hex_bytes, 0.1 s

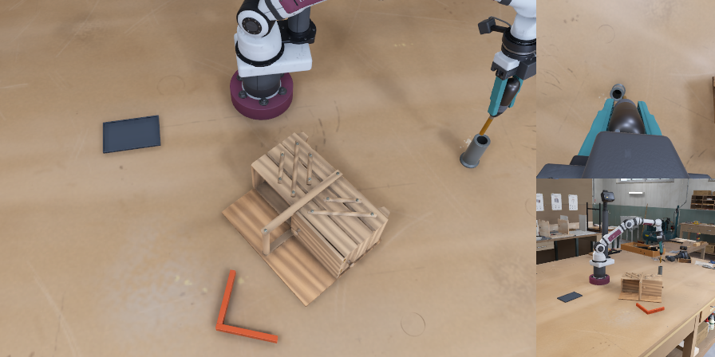R 481 847 655, 10 98 -18, -88 0 -47, 33. Camera 1090, -1 87 49, 100 1 0

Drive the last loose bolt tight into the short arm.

7EE9167EA7E57E77FAB5B
